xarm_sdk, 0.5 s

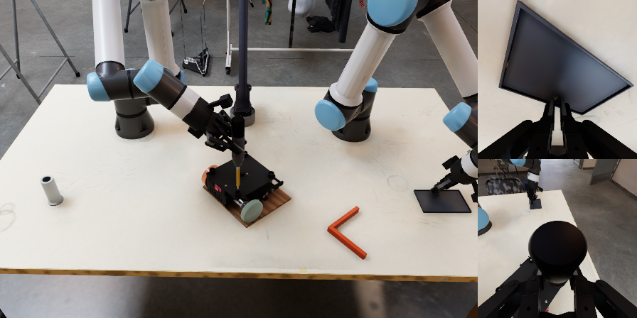R 513 -10 288, 14 77 -63, 98 -17 0, 33. L 405 631 31, -34 -22 -91, 54 -84 0, 8. Camera 1334 13 937, -76 -2 -65, -2 100 0
right.set_servo_cartesian([513.0, -10.2, 287.7, 179.8, -51.1, 80.1])
right.set_gripper_position(327)
left.set_servo_cartesian([404.7, 631.1, 30.6, 179.7, 23.8, 32.9])
left.set_gripper_position(79)

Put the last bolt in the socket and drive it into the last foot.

right.set_servo_cartesian([512.1, -10.2, 280.1, 179.5, -51.0, 80.2])
right.set_gripper_position(231)
left.set_servo_cartesian([404.6, 631.1, 30.5, 179.7, 23.8, 32.9])
left.set_gripper_position(0)
